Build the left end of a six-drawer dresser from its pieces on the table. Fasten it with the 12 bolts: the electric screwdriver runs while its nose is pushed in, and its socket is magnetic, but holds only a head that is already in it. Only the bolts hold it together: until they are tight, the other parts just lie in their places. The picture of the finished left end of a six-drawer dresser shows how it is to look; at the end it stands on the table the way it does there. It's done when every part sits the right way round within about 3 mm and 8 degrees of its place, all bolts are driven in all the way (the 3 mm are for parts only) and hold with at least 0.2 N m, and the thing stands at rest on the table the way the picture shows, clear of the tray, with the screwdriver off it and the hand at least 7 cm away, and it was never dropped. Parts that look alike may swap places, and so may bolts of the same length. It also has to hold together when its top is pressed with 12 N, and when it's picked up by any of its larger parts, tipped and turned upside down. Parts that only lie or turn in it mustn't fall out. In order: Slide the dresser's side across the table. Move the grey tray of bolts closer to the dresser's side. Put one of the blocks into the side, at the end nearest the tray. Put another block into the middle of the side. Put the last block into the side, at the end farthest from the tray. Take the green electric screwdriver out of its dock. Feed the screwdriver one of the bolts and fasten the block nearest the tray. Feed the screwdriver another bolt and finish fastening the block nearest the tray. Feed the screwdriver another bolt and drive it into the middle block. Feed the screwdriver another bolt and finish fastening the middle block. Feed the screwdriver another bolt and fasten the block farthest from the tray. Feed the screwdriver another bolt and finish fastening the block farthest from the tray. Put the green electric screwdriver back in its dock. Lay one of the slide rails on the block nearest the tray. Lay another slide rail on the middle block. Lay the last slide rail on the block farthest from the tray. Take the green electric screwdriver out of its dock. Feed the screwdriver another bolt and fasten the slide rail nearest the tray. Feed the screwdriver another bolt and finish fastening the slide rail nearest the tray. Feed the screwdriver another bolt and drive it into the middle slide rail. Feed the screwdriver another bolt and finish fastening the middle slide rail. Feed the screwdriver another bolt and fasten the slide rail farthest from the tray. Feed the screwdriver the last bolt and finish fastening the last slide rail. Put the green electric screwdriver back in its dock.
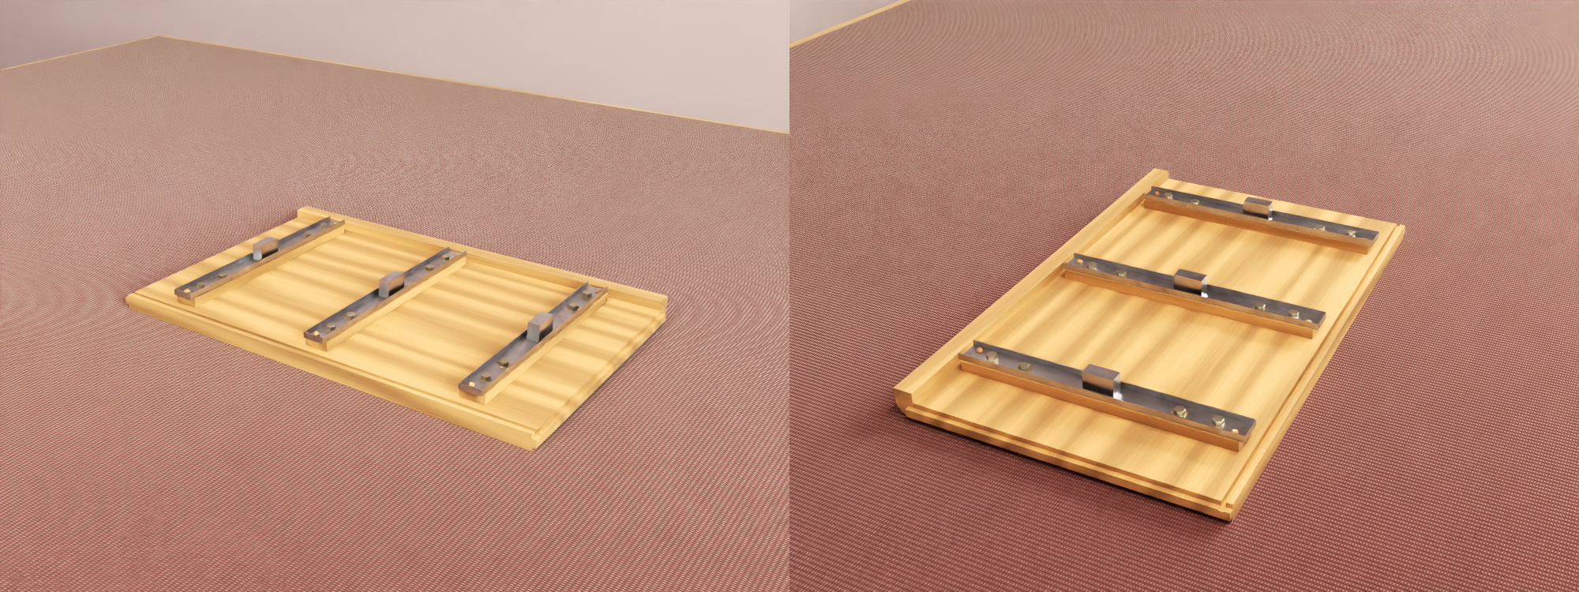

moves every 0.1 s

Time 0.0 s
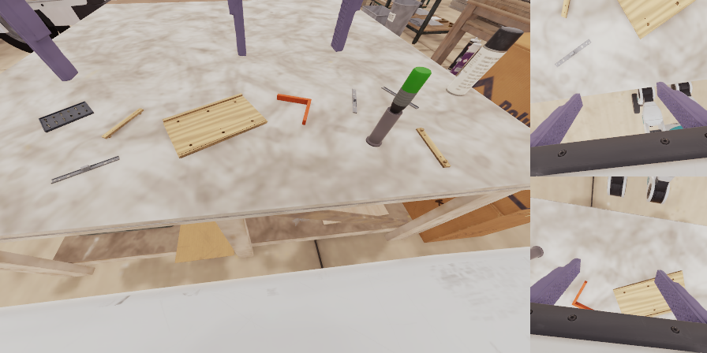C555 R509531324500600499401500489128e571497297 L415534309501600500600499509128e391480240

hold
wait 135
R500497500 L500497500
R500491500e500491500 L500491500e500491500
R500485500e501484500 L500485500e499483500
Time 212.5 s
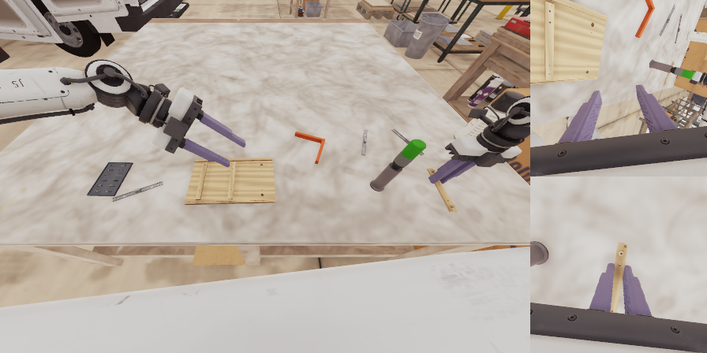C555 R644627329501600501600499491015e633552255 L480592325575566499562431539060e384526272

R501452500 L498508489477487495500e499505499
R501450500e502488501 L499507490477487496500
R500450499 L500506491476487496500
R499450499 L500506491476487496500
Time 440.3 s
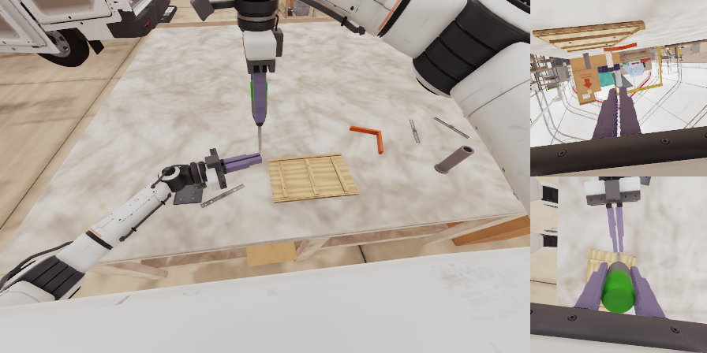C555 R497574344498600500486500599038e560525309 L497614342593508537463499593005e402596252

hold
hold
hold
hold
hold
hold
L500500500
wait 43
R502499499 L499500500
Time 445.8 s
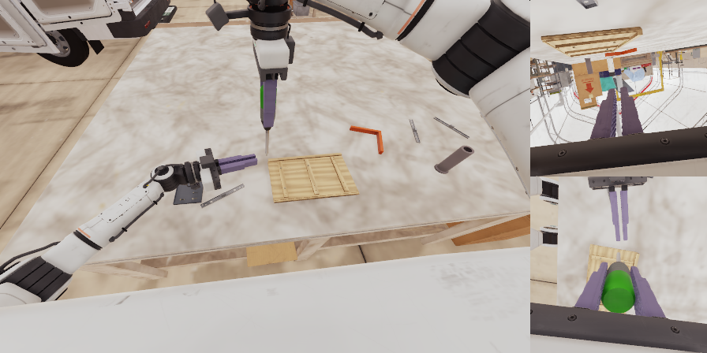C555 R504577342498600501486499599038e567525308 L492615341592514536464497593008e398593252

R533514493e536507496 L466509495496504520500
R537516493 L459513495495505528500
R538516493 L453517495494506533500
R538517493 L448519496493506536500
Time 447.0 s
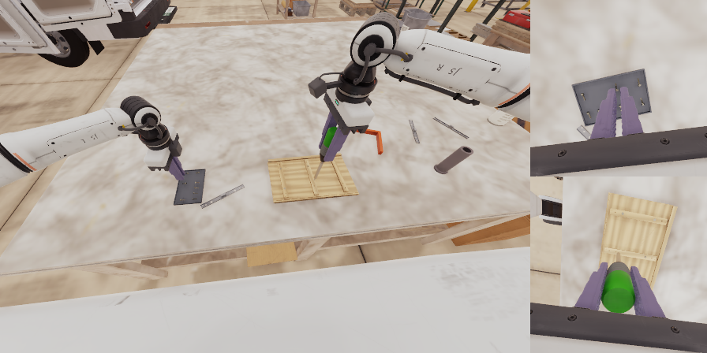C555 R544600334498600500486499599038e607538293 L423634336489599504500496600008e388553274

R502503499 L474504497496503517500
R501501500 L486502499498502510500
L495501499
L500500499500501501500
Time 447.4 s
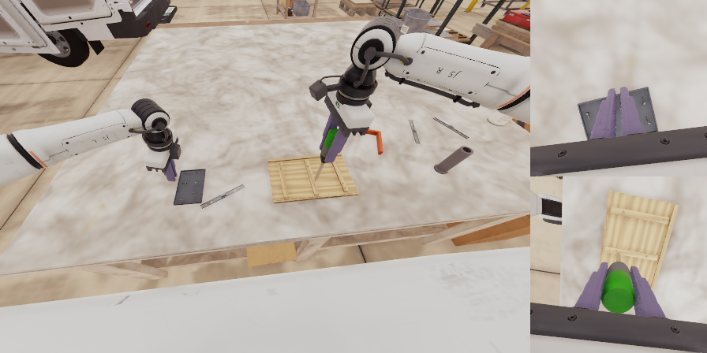C555 R545601334498600500486500599038e608539293 L418635336476597502503499600008e390552277

hold
hold
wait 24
R500501499
R500505498
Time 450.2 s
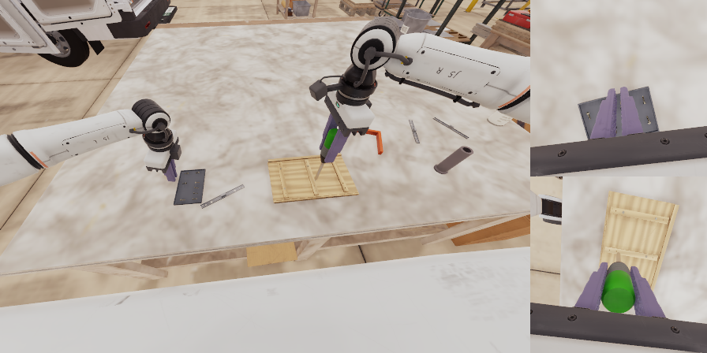C555 R545601334498600500486500599038e608539293 L418635336476597502503499600008e390552277

R501509497
R501511496
R501509497
R501506499
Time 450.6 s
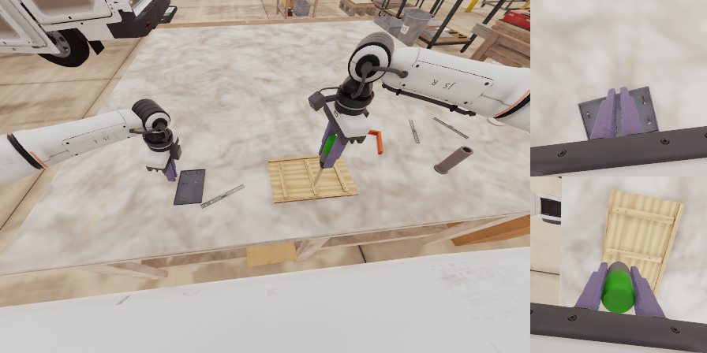C555 R545606333498600500486499599038e609541292 L418635336476597502503499600008e390552277

R500503500
R500502499
R500502499
R500502500
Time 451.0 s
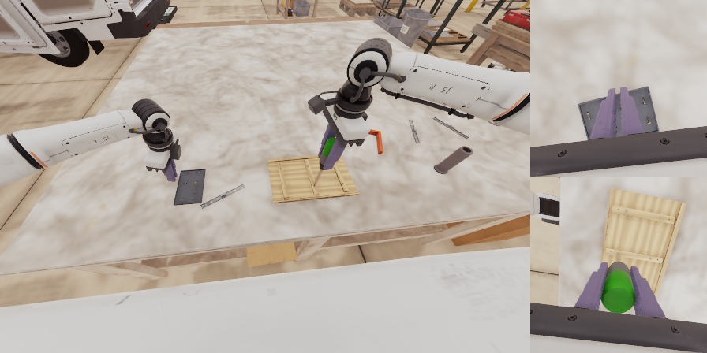C555 R545607332498600500486499599038e609542292 L418635336476597502503499600008e390552277

hold
hold
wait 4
R500500499
R500503499
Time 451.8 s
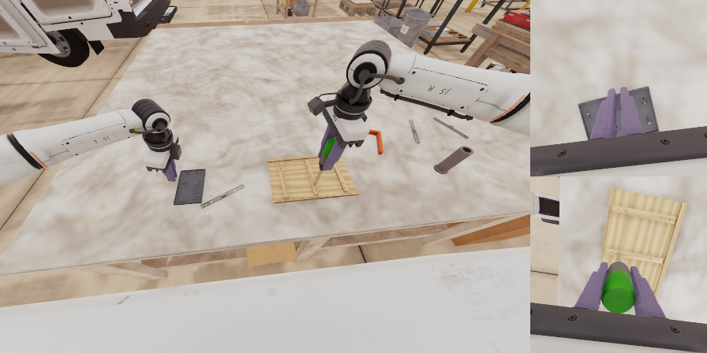C555 R546608332498600500486499599038e609542292 L418635336476597502503499600008e390552277

R500504498
R500504499
R500505499
R500504498
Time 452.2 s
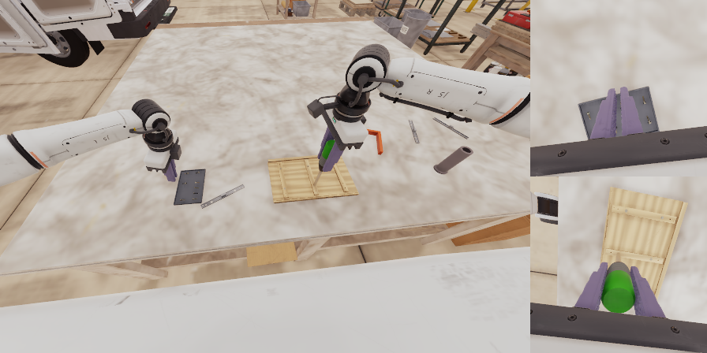C555 R546609332498600501486499599038e609543292 L418635336476597502503499600008e391552277

hold
R501503499
hold
R501504499
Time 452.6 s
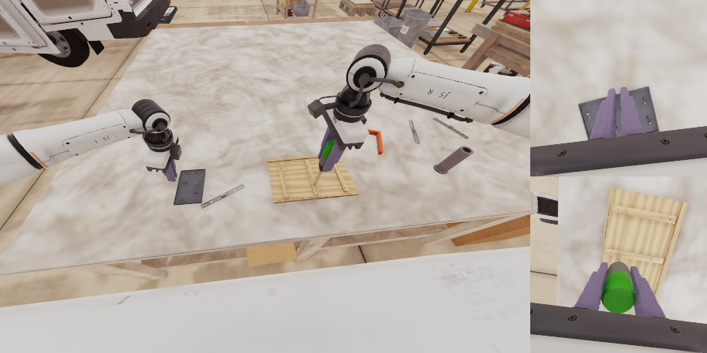C555 R546609332498600501486499599038e609543292 L418635336476597502503499600008e391552277

R500504499
hold
hold
hold
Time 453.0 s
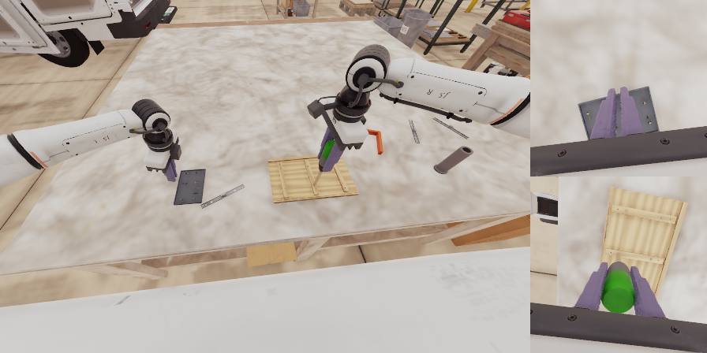C555 R546609332498600501486499599038e609543292 L418635336476597502503499600008e391552277

hold
Re500512499
R500504499
R500505499
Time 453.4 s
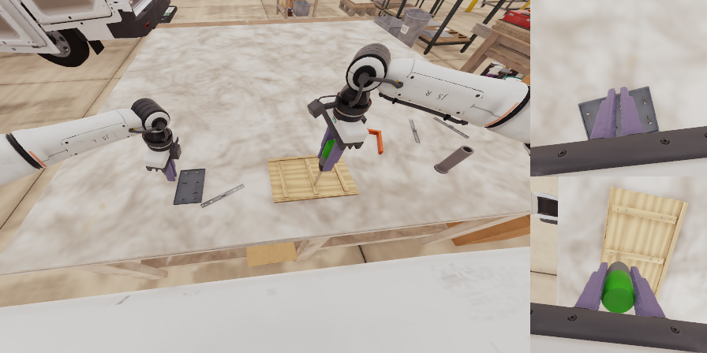C555 R546609332498600501486499599038e609545292 L418634336476597502503499600008e390552277

hold
hold
hold
hold
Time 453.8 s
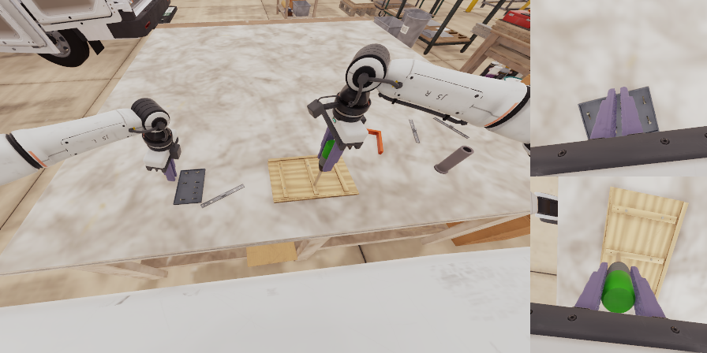C555 R546609333498600501486499599038e609545292 L418634336476597502503499600008e390552277

R500505499
hold
hold
hold
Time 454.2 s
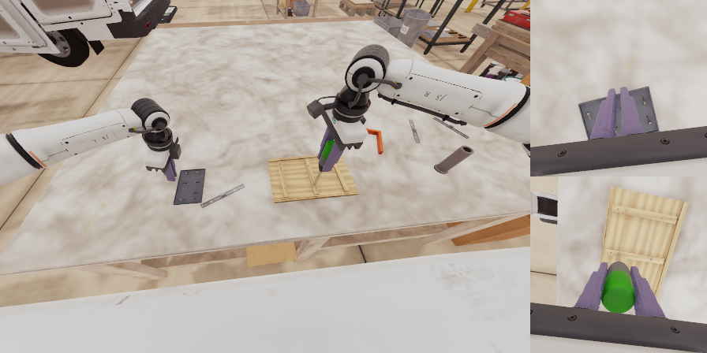C555 R546609333498600501486499599038e609545292 L418634336476597502503499600008e390552277

hold
hold
hold
hold
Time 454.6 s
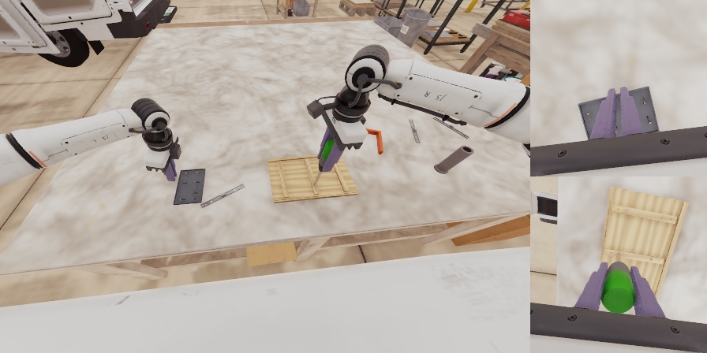C555 R546609333498600501486499599038e609545292 L418634336476597502503499600008e390552277

hold
hold
hold
hold
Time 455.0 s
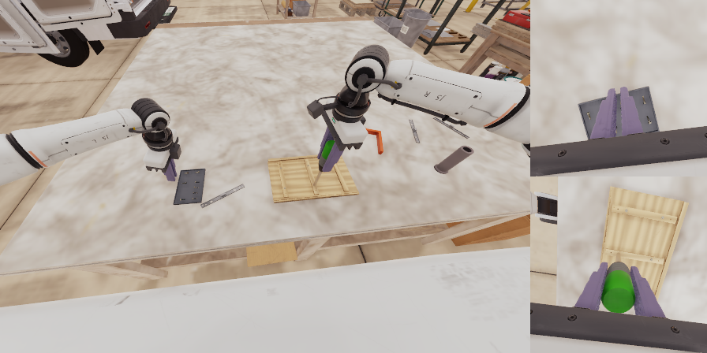C555 R546609333498600501486499599038e609545292 L418634336476597502503499600008e390552277

hold
hold
hold
hold
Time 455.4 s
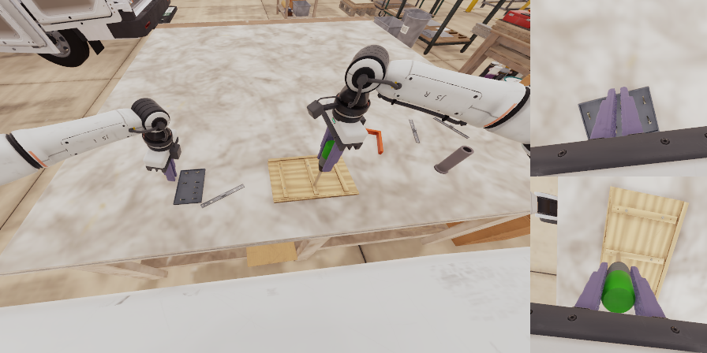C555 R546609333498600501486499599038e609545292 L418634336476597502503499600008e390552277

hold
hold
hold
hold
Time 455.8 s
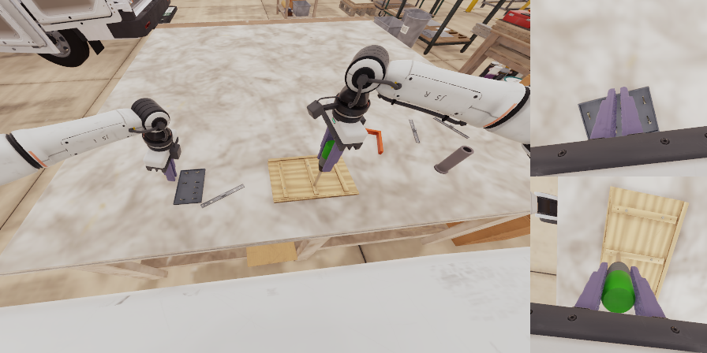C555 R546610332498600501486499599038e609545292 L418634336476597502503499600008e390552277

hold
hold
hold
hold
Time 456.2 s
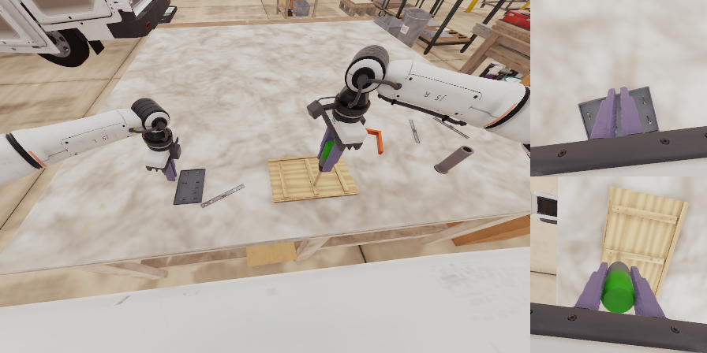C555 R546610332498600501486499599038e609545292 L418634336476597502503499600008e390552277

hold
hold
hold
hold
